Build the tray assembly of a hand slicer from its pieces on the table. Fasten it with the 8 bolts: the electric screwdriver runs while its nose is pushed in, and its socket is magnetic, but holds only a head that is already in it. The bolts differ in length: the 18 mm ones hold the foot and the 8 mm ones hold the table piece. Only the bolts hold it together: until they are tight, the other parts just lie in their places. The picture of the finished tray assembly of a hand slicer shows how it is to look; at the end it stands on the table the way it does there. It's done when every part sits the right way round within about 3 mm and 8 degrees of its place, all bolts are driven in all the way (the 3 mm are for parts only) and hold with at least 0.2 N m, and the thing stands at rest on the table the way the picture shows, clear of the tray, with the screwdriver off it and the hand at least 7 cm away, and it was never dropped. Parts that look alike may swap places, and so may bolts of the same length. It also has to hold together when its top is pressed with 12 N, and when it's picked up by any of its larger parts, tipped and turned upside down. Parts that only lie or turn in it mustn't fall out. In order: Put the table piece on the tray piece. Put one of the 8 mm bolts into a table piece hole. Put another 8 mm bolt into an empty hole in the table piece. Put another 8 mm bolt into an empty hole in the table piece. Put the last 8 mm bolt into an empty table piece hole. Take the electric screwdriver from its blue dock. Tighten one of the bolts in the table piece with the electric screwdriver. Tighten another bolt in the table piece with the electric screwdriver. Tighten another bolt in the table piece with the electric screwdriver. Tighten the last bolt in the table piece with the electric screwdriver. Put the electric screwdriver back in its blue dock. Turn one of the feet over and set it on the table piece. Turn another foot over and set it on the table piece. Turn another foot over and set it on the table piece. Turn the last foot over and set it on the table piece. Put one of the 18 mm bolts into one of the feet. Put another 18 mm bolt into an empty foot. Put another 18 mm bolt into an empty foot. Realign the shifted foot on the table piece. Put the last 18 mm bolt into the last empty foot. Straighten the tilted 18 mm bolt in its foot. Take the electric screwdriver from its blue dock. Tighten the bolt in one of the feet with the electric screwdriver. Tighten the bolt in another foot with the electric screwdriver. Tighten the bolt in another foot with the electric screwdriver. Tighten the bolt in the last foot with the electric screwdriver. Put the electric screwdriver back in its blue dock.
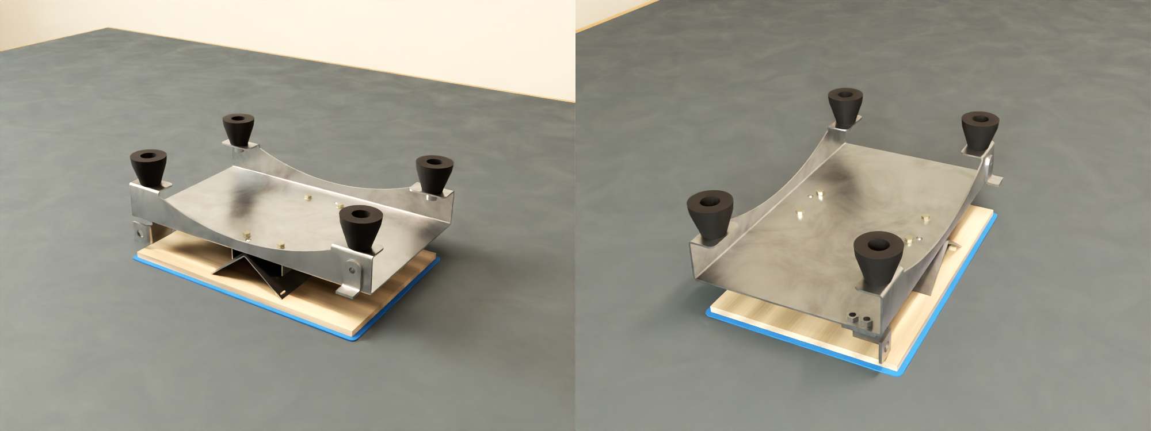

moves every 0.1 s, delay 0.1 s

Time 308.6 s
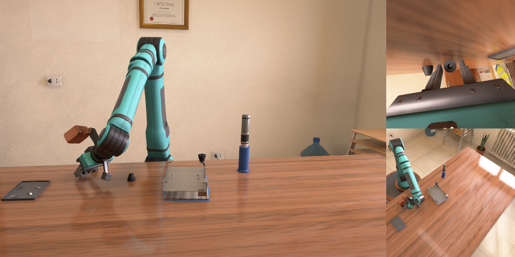C512 R400599525438564545441500419040

hold
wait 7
R500499501500500500460
hold
hold
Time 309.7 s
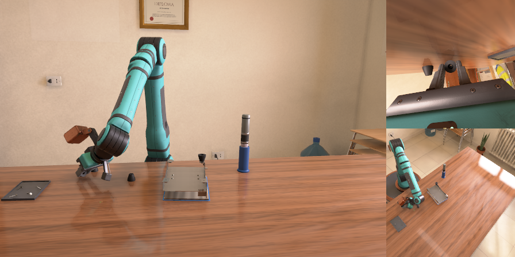C512 R400599526438564545441500419027

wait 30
R500495502
R500490502
R503480502499500499500
R508470501498500498500
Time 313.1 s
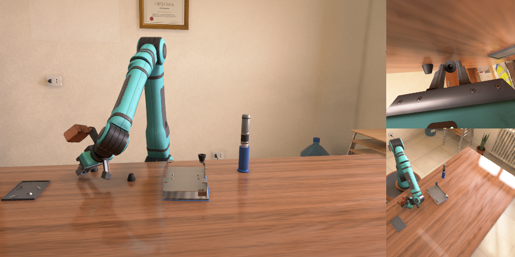C512 R400597526438564545441500419027

R522466501494500493500
R539469501490500486500
R555476501485500480500
R564481499483500477500
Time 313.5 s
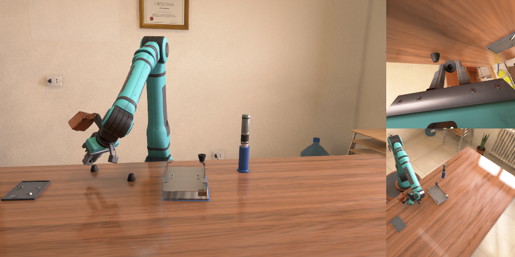C512 R409587526445573540441500419027

R569485500482500475500
R570488501482500474500
R570488503481500474500
R571486503481501474500
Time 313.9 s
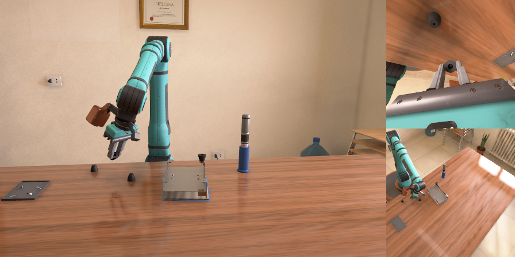C512 R432582526469592523442500419027

R571484502481501474500
R571484501482500474500
R570485501482500474500
R567485500482500475500
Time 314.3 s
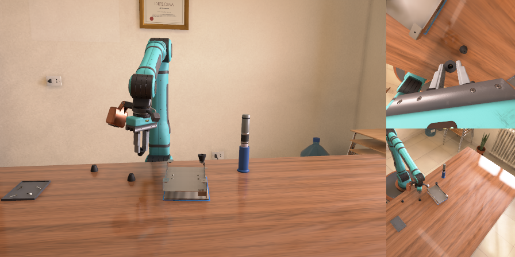C512 R457577527499600501442500419027

R559489499484500477500
R549495499487500481500
R534504500491500487500
R520511501495500492500
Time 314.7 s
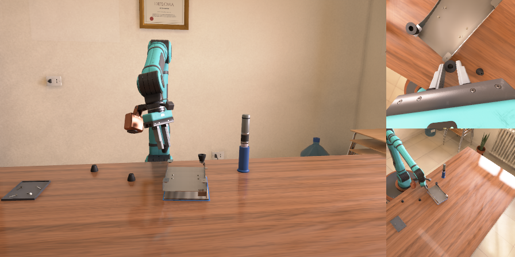C512 R477574527524596484442501418027

R508513501
R502512501499500498500
R500509501
R500506501
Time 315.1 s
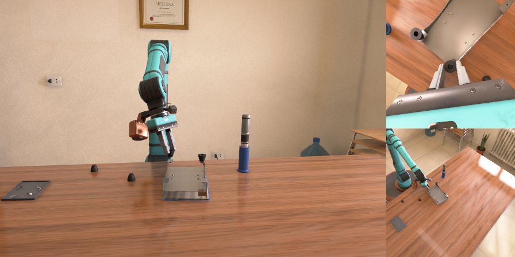C512 R481578527529594481442502418027

R500504500
R499502500
hold
hold
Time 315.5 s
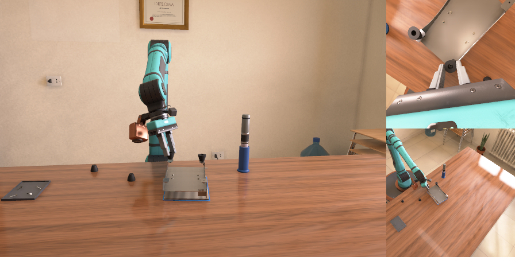C512 R481581527529594481442501418027

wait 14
R500501501
R499503501
R499503501
R499502501
